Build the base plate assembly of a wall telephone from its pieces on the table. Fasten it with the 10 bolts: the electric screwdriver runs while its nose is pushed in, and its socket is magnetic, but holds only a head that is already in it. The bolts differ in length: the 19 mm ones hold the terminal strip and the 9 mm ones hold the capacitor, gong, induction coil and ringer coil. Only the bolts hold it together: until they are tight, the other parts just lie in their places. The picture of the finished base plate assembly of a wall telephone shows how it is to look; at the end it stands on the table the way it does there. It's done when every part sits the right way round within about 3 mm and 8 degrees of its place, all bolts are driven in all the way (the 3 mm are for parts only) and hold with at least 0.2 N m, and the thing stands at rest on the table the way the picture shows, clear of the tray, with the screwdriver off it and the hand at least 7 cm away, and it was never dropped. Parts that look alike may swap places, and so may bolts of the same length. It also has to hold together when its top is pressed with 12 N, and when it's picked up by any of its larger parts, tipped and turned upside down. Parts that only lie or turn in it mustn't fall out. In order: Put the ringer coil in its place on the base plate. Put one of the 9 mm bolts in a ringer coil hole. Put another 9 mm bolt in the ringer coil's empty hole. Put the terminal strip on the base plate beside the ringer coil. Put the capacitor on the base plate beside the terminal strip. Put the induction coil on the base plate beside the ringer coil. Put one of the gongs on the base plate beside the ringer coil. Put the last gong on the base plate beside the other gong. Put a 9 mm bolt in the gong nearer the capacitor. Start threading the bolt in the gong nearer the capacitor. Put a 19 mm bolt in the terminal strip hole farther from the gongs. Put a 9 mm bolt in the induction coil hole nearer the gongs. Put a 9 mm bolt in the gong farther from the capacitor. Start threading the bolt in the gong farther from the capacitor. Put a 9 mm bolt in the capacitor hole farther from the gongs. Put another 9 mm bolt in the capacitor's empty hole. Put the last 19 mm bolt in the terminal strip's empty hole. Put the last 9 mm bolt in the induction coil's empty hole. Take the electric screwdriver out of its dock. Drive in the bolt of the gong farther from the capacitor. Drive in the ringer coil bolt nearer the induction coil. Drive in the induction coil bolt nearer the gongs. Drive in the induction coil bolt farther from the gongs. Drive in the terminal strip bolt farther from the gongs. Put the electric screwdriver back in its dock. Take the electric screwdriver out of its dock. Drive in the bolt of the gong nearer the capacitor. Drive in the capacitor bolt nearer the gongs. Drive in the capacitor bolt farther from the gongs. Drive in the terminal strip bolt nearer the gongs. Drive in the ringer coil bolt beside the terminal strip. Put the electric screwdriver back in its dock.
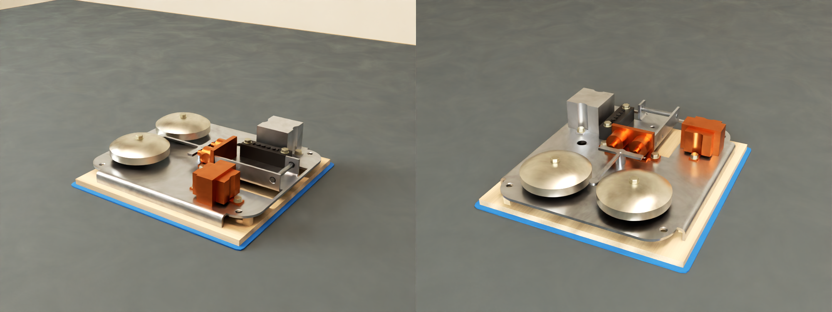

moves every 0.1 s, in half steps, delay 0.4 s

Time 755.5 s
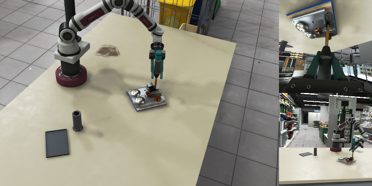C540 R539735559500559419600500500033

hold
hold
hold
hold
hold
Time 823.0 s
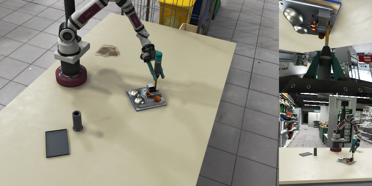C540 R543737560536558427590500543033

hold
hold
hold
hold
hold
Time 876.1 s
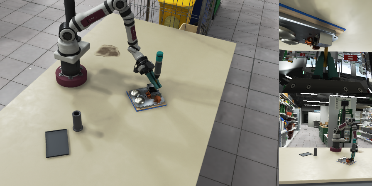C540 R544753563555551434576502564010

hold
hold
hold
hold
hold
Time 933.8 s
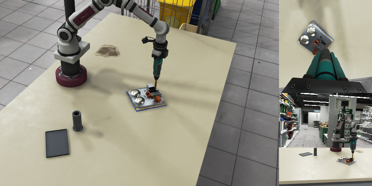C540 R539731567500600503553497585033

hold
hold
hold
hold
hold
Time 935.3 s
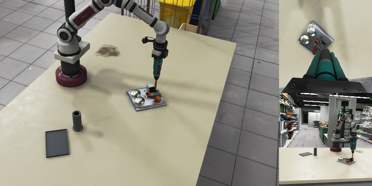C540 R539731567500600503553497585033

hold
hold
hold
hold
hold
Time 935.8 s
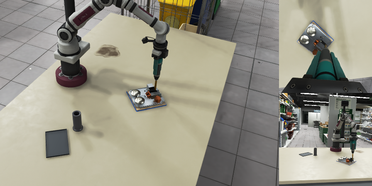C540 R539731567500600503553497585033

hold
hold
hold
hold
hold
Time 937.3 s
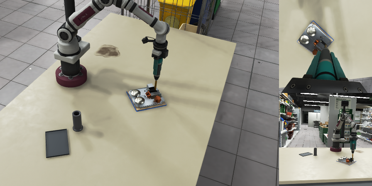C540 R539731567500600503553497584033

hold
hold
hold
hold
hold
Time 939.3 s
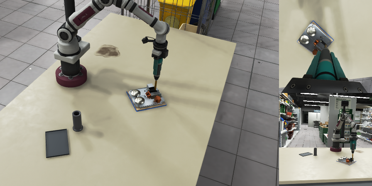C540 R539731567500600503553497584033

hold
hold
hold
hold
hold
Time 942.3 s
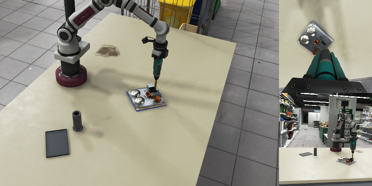C540 R539731567500600503553497585033

hold
hold
hold
hold
hold
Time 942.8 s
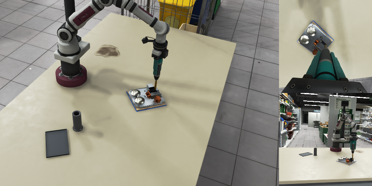C540 R539731567501600503553497585033

hold
hold
hold
hold
hold
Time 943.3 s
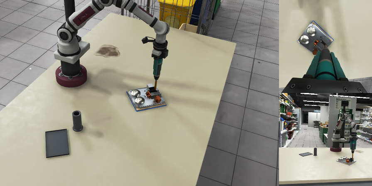C540 R539731567500600503553497585033

hold
hold
hold
hold
hold
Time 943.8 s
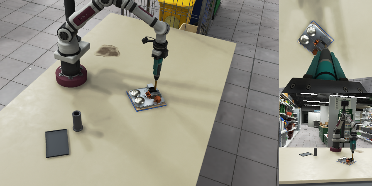C540 R539731567500600503553497585033

hold
hold
hold
hold
hold
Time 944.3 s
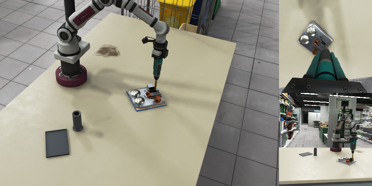C540 R539731567500600503553497585033

hold
hold
hold
hold
hold
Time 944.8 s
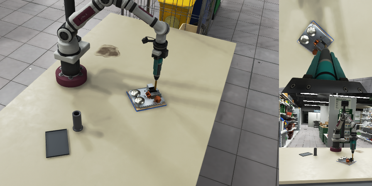C540 R539731567500600503553497585033

hold
hold
hold
hold
hold
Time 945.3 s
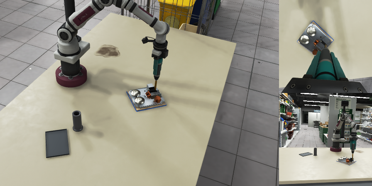C540 R539731567500600503553497585033

hold
hold
hold
hold
hold
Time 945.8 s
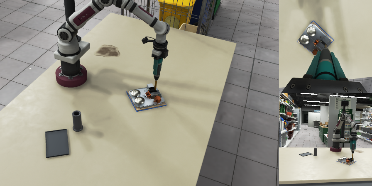C540 R539731567500600503553497585033

hold
hold
hold
hold
hold
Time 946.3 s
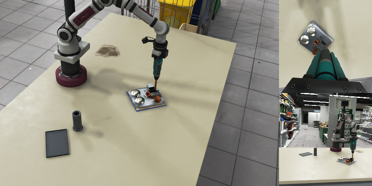C540 R539731567500600503553497585033

hold
hold
hold
hold
hold
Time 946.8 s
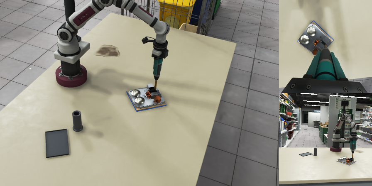C540 R539731567500600503553497585033

hold
hold
hold
hold
hold
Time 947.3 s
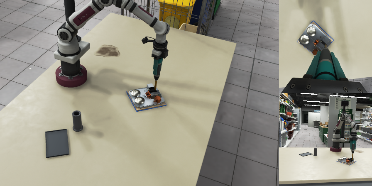C540 R539731567501600503553497585033

hold
hold
hold
hold
hold
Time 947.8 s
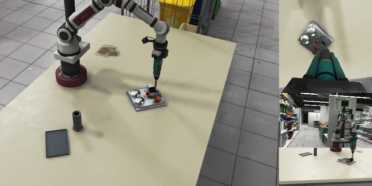C540 R539731567500600503553497585033

hold
hold
hold
hold
hold
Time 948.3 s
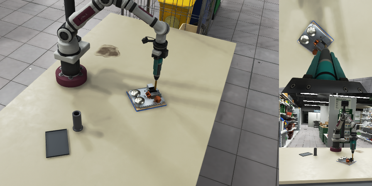C540 R539731567501600503553497585033

hold
hold
hold
hold
hold
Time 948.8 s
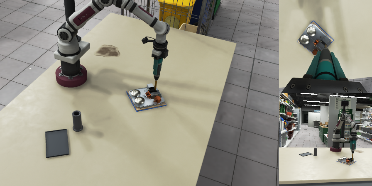C540 R539731567501600503553497585033

hold
hold
hold
hold
hold
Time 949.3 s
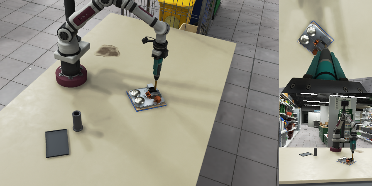C540 R539731567500600503553497585033

hold
hold
hold
hold
hold
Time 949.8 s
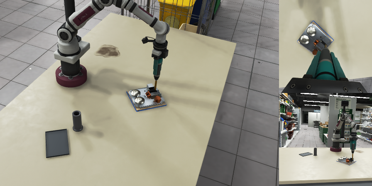C540 R539731567500600503553497585033

hold
hold
hold
hold
hold
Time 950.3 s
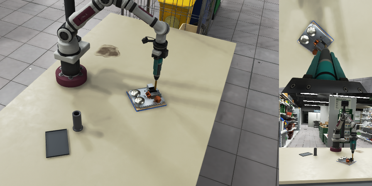C540 R539731567500600503553497585033

hold
hold
hold
hold
hold
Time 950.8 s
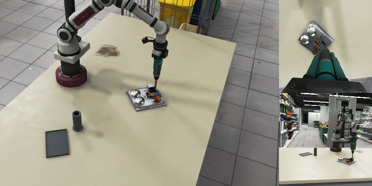C540 R539731567500600503553497585033

hold
hold
hold
hold
hold
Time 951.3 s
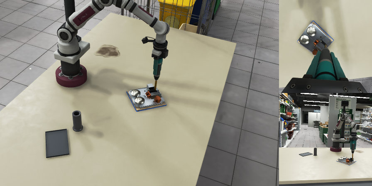C540 R539731567500600503553497585033

hold
hold
hold
hold
hold
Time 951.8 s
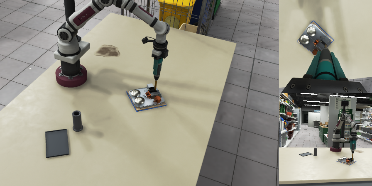C540 R539731567500600503553497585033

hold
hold
hold
hold
hold
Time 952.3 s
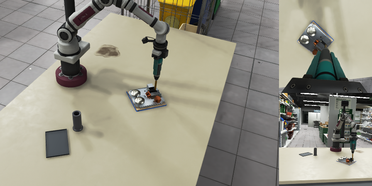C540 R539731567501600503553497585033

hold
hold
hold
hold
hold
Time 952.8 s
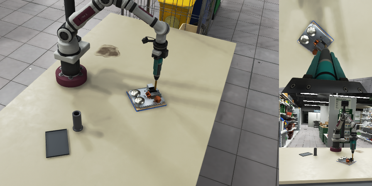C540 R539731567500600503553497585033

hold
hold
hold
hold
hold
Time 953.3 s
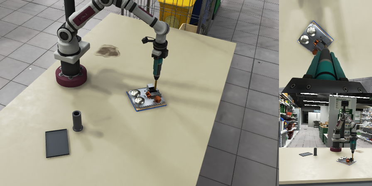C540 R539731567500600503553497585033

hold
hold
hold
hold
hold
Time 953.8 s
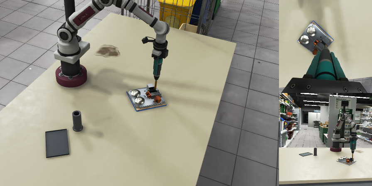C540 R539731567501600503553497585033

hold
hold
hold
hold
hold
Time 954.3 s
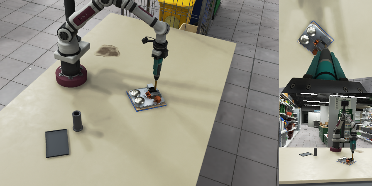C540 R539731567501600503553497585033

hold
hold
hold
hold
hold
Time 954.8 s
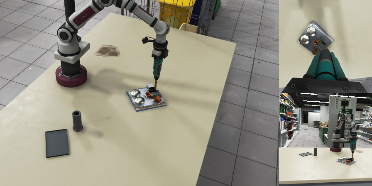C540 R539731567500600503553497585033

hold
hold
hold
hold
hold
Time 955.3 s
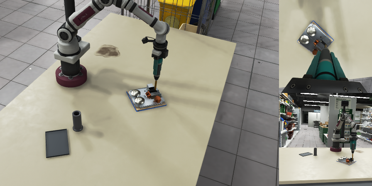C540 R539731567500600503553497585033

hold
hold
hold
hold
hold
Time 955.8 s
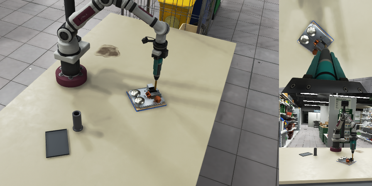C540 R539731567500600503553497585033

hold
hold
hold
hold
hold
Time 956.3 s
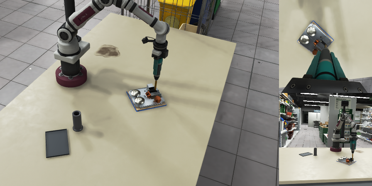C540 R539731567500600503553497585033

hold
hold
hold
hold
hold
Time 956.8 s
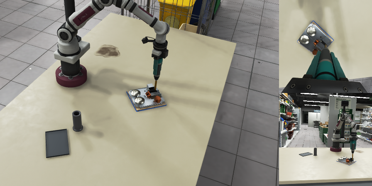C540 R539731567500600503553497585033

hold
hold
hold
hold
hold
